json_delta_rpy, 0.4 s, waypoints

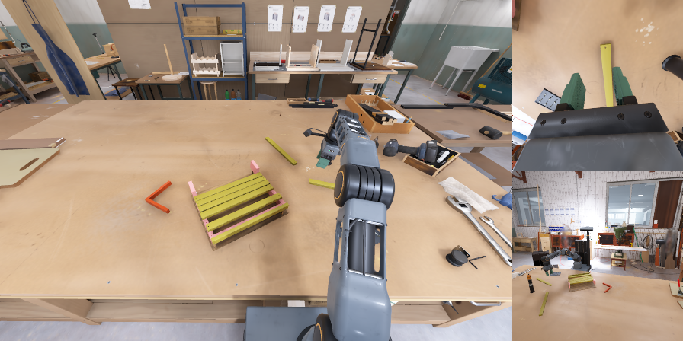R 650 -104 910, 5 18 -98, 96 -27 0, 46. Base. Camera 25 167 1382, 76 1 -65, 1 -100 0

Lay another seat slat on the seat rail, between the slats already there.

{"arm": {"position": {"x": 22.6, "y": 1.7, "z": -23.6}, "rotation": {"roll": 1.2, "pitch": -0.3, "yaw": -2.4}}, "base": {"forward": 0.2, "left": 0.0, "turn_left": 0.0}}
